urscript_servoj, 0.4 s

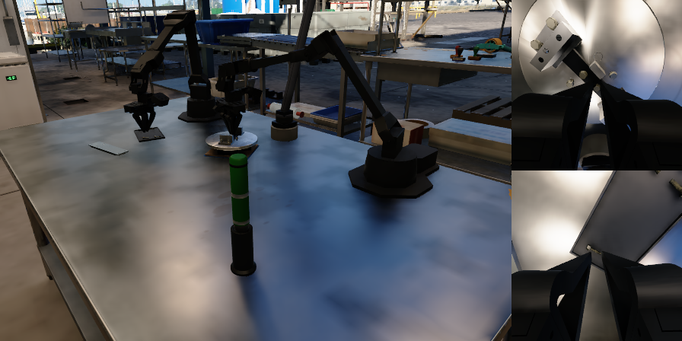R joints 22 8 117 -1 53 -87, 386 -342 40, 3 -1 -100, -94 -34 -3, 12. L joints 72 38 64 1 80 60, 217 -24 65, -3 2 -100, -20 -98 -1, 8. Camera 915 945 438, -58 -71 -40, -77 64 -3
servoj([0.3852, 0.1366, 2.0504, -0.0231, 0.9294, -1.5231]) # right
rq_move(207) # right
servoj([1.2539, 0.6593, 1.1128, 0.0244, 1.3995, 1.0506]) # left
rq_move(223) # left

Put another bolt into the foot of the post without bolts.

servoj([0.3853, 0.1367, 2.0502, -0.0207, 0.9384, -1.7993]) # right
rq_move(255) # left
